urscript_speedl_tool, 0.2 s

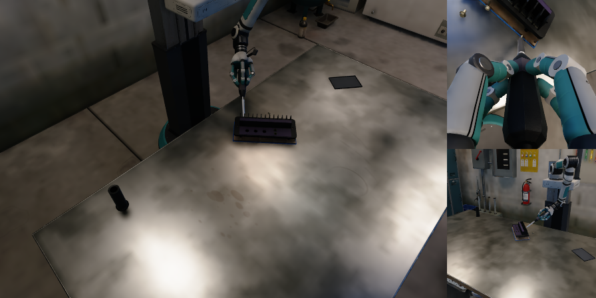R 80 869 1146, 3 53 -84, -96 25 13, 27, tips 0 -20 146, 20 -6 146, 13 19 146, -13 18 147, -20 -6 146. Base. Camera 973, -1 76 65, 100 1 0

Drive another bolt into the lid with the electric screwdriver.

speedl(in_tool([0.001, 0.010, 0.017, 0.03, -0.01, -0.02]), a=5)
rq_move(236)
set_thumb([0.000, 0.000, 0.000])
set_index([0.000, 0.000, 0.000])
set_middle([0.000, 0.000, 0.000])
set_ring([0.000, 0.000, 0.000])
set_little([0.000, 0.000, 0.000])
set_base([0.000, 0.000, 0.00])
